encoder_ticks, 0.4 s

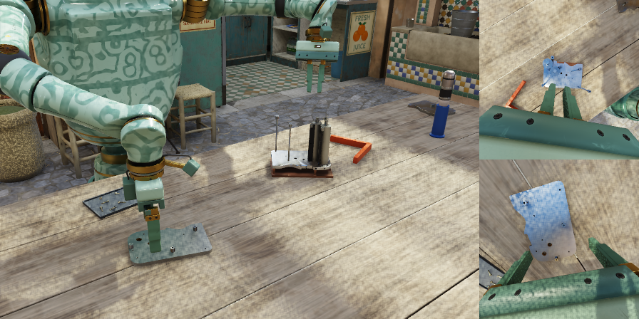R joints 85 21 -97 61 110 -87 -3, 590 -162 59, 0 0 -100, 94 -33 0, 110. L joints 66 83 -56 111 119 -88 6, 454 393 223, 24 -25 -94, -72 -70 0, 16. Torso joints 306. Base. Camera 1296 -453 553, -74 53 -42, 58 82 0
3015,2284,942,2746,3298,1053,2015,110,2797,2994,1411,3313,3407,1052,2115,16,306,0,0,2048

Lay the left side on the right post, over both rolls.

2989,2247,939,2730,3271,1074,2021,110,2797,2994,1411,3313,3407,1051,2115,16,306,0,0,2048
